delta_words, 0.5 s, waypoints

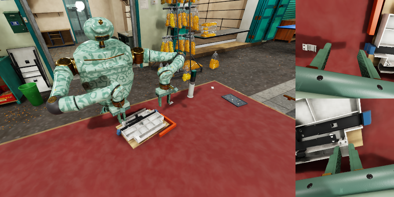R -182 550 603, 0 100 0, -79 0 -62, 17. L 87 535 743, 0 100 -1, -86 -1 -51, 58. Base. Camera 598, -3 55 83, 100 5 0

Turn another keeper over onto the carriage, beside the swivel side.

R down 1 tipaway 0 open 15 L right 0
